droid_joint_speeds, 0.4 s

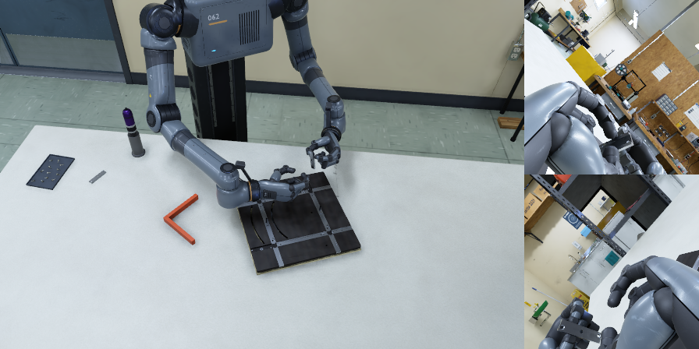R joints 20 16 -16 80 106 -59 4, 553 26 129, -40 91 -4, 91 40 0, 12, tips 18 26 108, 26 66 109, 6 44 75, -13 40 67. L joints -12 17 -9 112 99 -29 7, 524 83 142, 21 -98 2, -97 -22 -7, 0, tips 17 -34 108, 25 -58 109, 6 -44 69, -13 -41 62. Torso joints 656. Base. Camera 1340 -446 1087, -63 28 -73, 41 91 0

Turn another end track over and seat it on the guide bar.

[0.11, 0.48, -0.24, 0.54, -0.57, 0.16, 0.48, 0.86, 0.000, 0.000, 0.000, 0.000, 0.000, 0.000, 0.000, 0.000, 0.000, 0.000, 0.000, 0.000, 0.28, 0.26, 0.06, -0.27, 0.15, -0.56, -0.06, 1.00, 0.000, 0.000, 0.000, 0.000, 0.000, 0.000, 0.000, 0.000, 0.000, 0.000, 0.000, 0.000, 0.000, 0.000, 0.000, 0.000]
